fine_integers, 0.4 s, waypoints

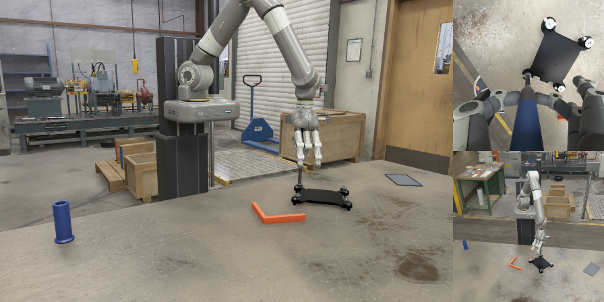R 480 215 140, -1 -1 -100, 88 -47 0, 22, tips 0 -26 157, 30 94 176, 0 20 159, -30 94 176. Base. Camera 1335 -644 426, -83 52 -22, 53 85 0
48002,21543,14002,26960,16087,-147,2231,0,-2569,15665,3034,9410,17603,0,1992,15921,-3034,9432,17626,0,0,0

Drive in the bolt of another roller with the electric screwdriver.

47890,21530,13000,26996,16115,-262,835,0,-1059,14974,3034,9414,17599,0,-486,14513,-3034,9424,17627,23,0,0
